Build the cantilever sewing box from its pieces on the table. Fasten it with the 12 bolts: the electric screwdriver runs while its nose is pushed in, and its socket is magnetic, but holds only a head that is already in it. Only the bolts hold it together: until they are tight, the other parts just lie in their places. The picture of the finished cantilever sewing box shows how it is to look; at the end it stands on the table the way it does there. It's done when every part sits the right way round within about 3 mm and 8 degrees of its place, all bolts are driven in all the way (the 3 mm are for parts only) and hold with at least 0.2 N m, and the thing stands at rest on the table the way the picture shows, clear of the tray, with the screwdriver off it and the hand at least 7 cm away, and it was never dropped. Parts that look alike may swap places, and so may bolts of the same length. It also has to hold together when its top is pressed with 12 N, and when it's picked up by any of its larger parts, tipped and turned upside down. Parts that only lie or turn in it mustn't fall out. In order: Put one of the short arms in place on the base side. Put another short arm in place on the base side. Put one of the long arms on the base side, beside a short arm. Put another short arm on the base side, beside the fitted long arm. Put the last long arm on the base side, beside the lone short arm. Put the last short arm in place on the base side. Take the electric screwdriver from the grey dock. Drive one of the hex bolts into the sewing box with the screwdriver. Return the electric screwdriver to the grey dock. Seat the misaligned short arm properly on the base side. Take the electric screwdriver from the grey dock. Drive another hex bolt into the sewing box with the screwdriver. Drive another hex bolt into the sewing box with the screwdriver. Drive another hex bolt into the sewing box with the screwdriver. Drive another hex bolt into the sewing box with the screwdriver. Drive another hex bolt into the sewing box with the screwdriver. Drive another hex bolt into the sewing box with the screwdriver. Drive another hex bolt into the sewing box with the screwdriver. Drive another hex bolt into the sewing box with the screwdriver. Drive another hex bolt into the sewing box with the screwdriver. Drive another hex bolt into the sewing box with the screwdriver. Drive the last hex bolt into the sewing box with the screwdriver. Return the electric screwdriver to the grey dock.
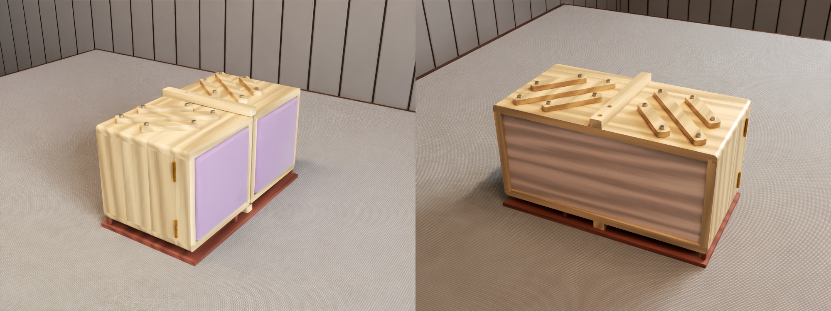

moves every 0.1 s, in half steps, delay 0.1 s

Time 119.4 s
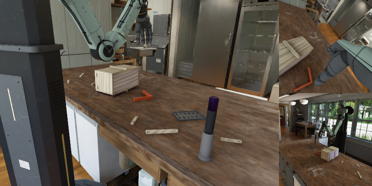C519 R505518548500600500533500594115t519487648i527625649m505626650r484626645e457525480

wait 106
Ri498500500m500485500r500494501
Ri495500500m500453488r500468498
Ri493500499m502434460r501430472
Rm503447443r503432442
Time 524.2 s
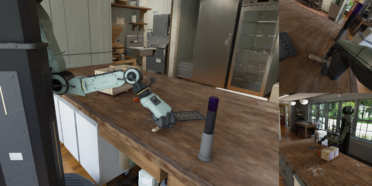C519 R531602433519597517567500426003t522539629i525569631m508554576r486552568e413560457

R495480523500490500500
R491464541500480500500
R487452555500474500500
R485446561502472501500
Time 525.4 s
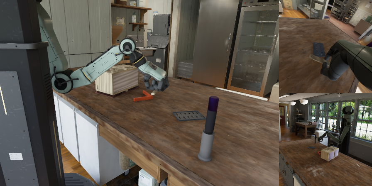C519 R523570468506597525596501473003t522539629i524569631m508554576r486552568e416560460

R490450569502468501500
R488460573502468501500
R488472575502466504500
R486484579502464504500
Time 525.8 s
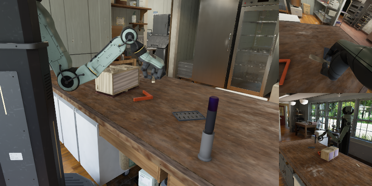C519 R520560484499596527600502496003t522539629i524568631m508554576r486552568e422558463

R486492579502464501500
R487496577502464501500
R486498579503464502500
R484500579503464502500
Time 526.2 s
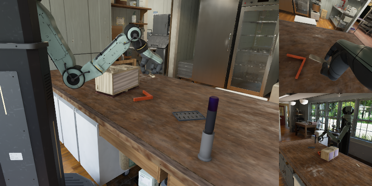C519 R517558501491596526597503524003t522539629i524568631m508554576r486552568e426556466

R484502579502466501500
R486500579502466501500
R486498579501464503500
R486498579501464503500
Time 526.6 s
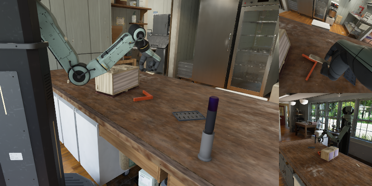C519 R513559519482596523587505549003t523539629i524568631m508554576r486552568e430553471

R486498579502464501500
R486498579502464501500
R485498578502466501500
R485498580502466501500
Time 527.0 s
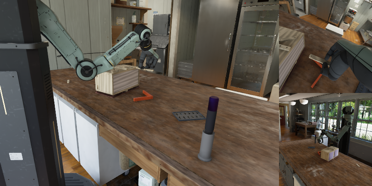C519 R510558537475595517570506571003t523539629i524568631m508554576r486552568e436549478

R486500583502466501500
R484500582502466501500
R484500579500466500500
R484500579500464500500
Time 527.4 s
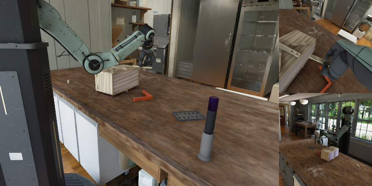C519 R506558554471595509548507587003t523539629i524568631m508554576r486552568e442543487

R484500579501464503500
R484500579501466503500
R484500579500466500500
R482500578501466498500
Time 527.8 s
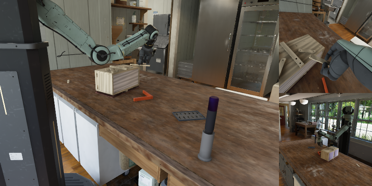C519 R502559572467595500522508597003t523539629i524568631m508554576r486552568e449533499

R480500577500468500500
R483500569500470500500
R487498563501474498500
R491498549501480498500
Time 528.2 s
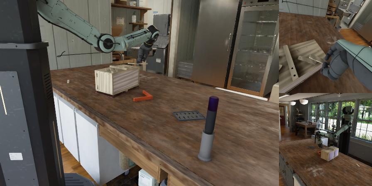C519 R498559588468594491497509600003t523539629i524568631m508554576r486552568e454519511

R493496534500486500500
R497498517
R500498504503498499500
hold
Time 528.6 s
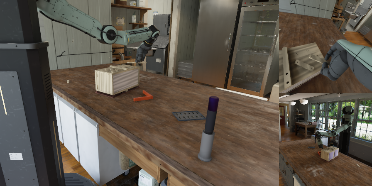C519 R497559594469594488488509599003t523539629i524568631m508554576r486552568e456508518

hold
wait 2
R500500500
hold
hold
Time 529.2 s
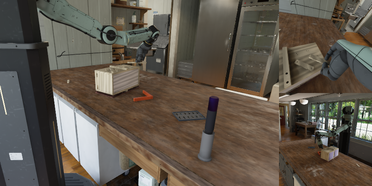C519 R497559594469594489488508599003t523539629i524568631m508554576r486552568e456508518

hold
hold
hold
hold
hold
hold
Ri501495497
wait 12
Rt500505498
hold
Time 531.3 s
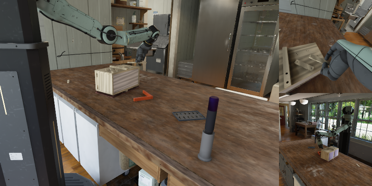C519 R497559594469594489488508599003t523539629i524568631m508554576r486552568e456508518

hold
hold
hold
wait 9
R496500500i501496498
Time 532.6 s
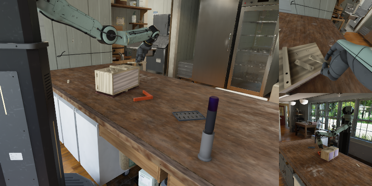C519 R497559594469594489488508599003t522539629i524568631m508554576r486552568e456508518

R489502498m500500501
R479506496t501504498r500499501
R467508496m500500502
R458510495r501499502
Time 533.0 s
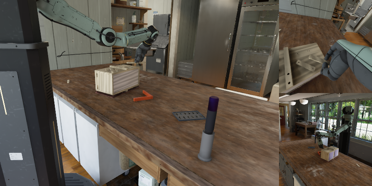C519 R495559594469594489488508599003t522539629i525568631m508554577r486552568e454512517

R452510494498498499500t500504498
R450512493m500500501
R453512492i500497498r500500501
R462512493
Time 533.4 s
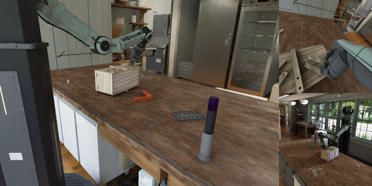C519 R485561592470595488487508599003t522539629i525568631m508554578r487551570e447523515

R476512497m500500501
R486510500
R493506500
R497504501
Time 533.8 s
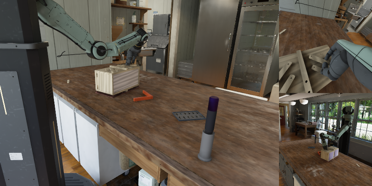C519 R479564591470595488487509599003t522539629i524569631m508554579r487551570e442529513

hold
R498500499
hold
hold
hold
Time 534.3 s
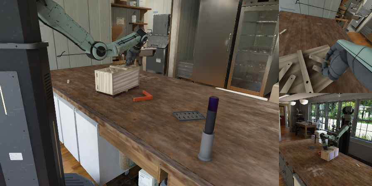C519 R478564591470595488487509599003t522539629i524569631m508554579r487551570e442529513

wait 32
R500500500500504500500
hold
hold
hold
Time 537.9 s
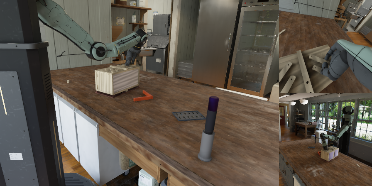C519 R478564591470595488489509599003t522539629i524569631m508554579r487551570e442530513

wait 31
R500502500
R500506500
R500508500e500510500
hold
Rt500503499
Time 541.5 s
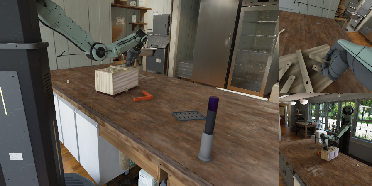C519 R478566591470595488489509599003t522539629i524569631m508554579r487551570e442530513

hold
hold
hold
hold
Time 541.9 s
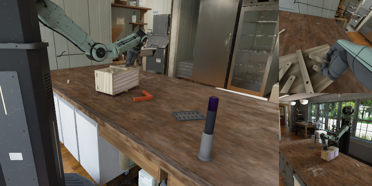C519 R478566591470595488489509599003t522539629i524569631m508554579r487551570e442531513

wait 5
Rt500504498
hold
hold
hold
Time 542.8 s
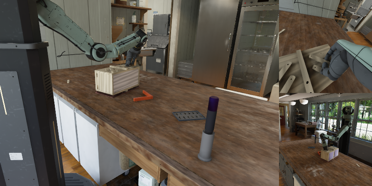C519 R478566591470595488489509599003t522539629i524569631m508554579r487551570e442531513

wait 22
Rt500502499i500498499
Rt500501500i500499500
Rt500499500i500501500
hold
Rt500498500i500502500
Rt500497500i499505500m500499503r500499502
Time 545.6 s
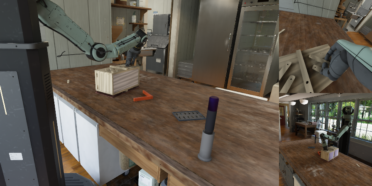C519 R478566591470595488489509599004t522538629i524569631m508554579r487551570e442531513

Rt500497500i499506500m500499506r500498505
Rt500499500m500500507r500499506
Rt500501500m500500506r500499506
Rm500500504
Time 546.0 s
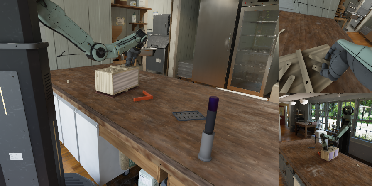C519 R478566591470595488489509599009t522536629i523575631m508553586r487549576e442531513

Rr500499503
hold
R500498500m500500501r500500501
R500494500
R500490500
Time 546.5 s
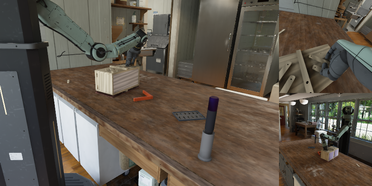C519 R478565591470595488489509599008t522537629i523576631m508552589r487548580e442531513

R500486496
R502486489
R503494480
R503500476500498500500
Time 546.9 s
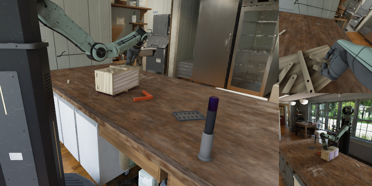C519 R479563590470595488489509599008t522537629i523576631m508552589r487548580e442531513

R503504480
R501506487
R500508493
R498508499
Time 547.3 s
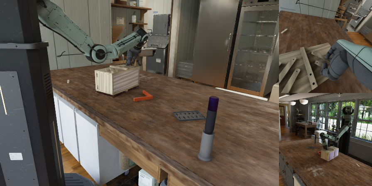C519 R479564586470595488488508599008t522537629i523576631m508552589r487548580e442533510

R498506499
R498506499
hold
hold
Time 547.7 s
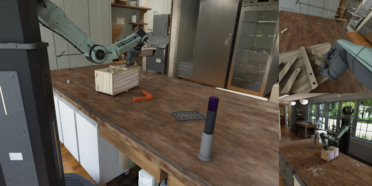C519 R479565586470595489488508599007t522537629i524575630m508552589r487548580e442533510

hold
hold
hold
hold
R498506499
hold
hold
R498506499
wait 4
R498502499
R498498499
R504488500
R514478504503500499500i500501500
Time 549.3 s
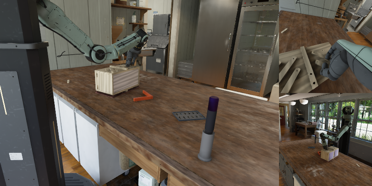C519 R479565586470595488488508599008t522537629i524575631m508552589r487548580e442533510

R534472514506500499500
R556472523507500497500t500499500
R570476527508500495500
R571482526509500494500
